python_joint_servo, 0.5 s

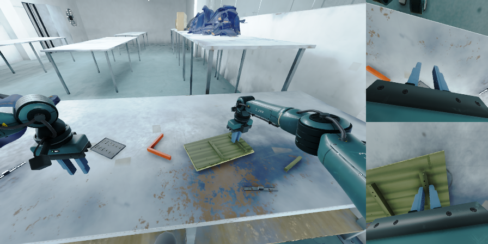R joints 83 27 -101 35 -81 77 -7, 623 -334 791, 0 0 -100, 25 -97 0, 13. L joints 92 64 -90 114 -89 91 -130, 412 281 913, 0 0 -100, 0 100 0, 30. Torso joints 330. Base. Camera 117 -9 1276, 82 -8 -57, -10 -99 0
right.servo_j([1.448, 0.479, -1.771, 0.617, -1.418, 1.339, -0.123])
right.gripper.move(0.013)
left.servo_j([1.614, 1.118, -1.569, 1.998, -1.547, 1.596, -2.262])
left.gripper.move(0.030)
torso.move(0.330)
base.move(0.000, 0.000, 0.000)

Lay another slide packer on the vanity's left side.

right.servo_j([1.445, 0.481, -1.771, 0.622, -1.420, 1.334, -0.118])
right.gripper.move(0.024)
left.servo_j([1.615, 1.120, -1.568, 2.000, -1.546, 1.597, -2.261])
